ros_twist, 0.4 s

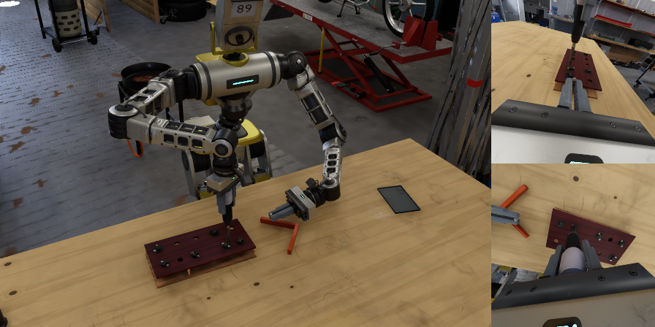R 460 -210 964, -1 1 -100, 50 -87 -1, 34. L 450 -49 863, 0 -98 -19, -100 0 0, 6. Base. Camera 1428 -606 1794, -76 36 -55, 42 91 0

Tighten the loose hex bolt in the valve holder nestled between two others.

right_twist: {linear: {x: 0.004, y: 0.001, z: -0.003}, angular: {x: 0.00, y: 0.00, z: 0.00}}
right_gripper: {position: 0.025}
left_twist: {linear: {x: 0.000, y: 0.000, z: 0.000}, angular: {x: 0.00, y: 0.00, z: 0.00}}
left_gripper: {position: 0.002}
cmd_vel: {linear: {x: 0.000, y: 0.000}, angular: {z: 0.000}}
